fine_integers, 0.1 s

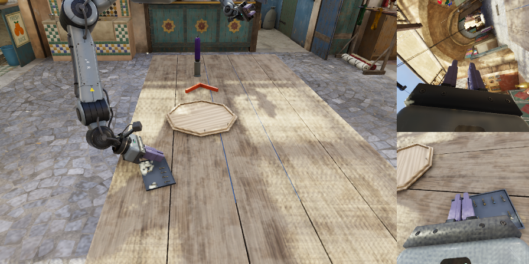R 148 -608 40, 72 40 -57, 47 -88 -3, 6. L 426 166 411, 20 -96 21, 61 -4 -79, 27. Base. Camera 389 -1292 595, -13 83 -54, 99 16 1
14759,-60833,3984,-25047,-6032,-13060,617,42572,16573,41055,3548,16187,-18704,2653,0,0,0

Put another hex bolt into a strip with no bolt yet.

15604,-59006,5396,-24928,-4696,-12306,0,42580,16582,41056,3542,16181,-18702,2653,9,-6,-2
